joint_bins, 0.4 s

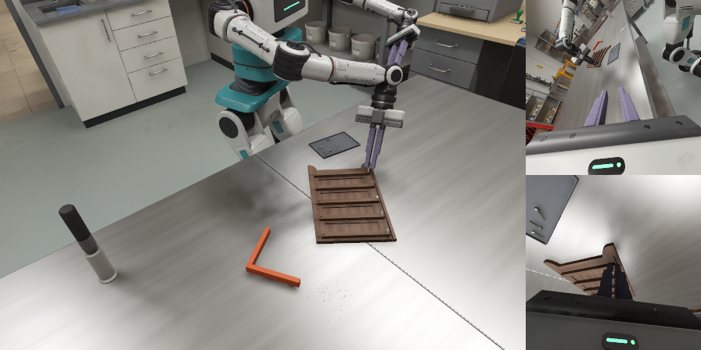R joints 80 21 -101 70 -117 94 -42, 560 -253 39, 9 -51 -86, 99 11 4, 6. L joints 31 70 -46 82 -36 73 -141, 439 282 124, 10 -91 -41, -77 19 -61, 27. Torso joints 342. Base. Camera 798 -1084 703, -48 61 -64, 82 56 -8

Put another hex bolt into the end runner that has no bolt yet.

128 128 128 127 128 127 127 0 128 128 128 128 128 128 128 54 128 128 128 128
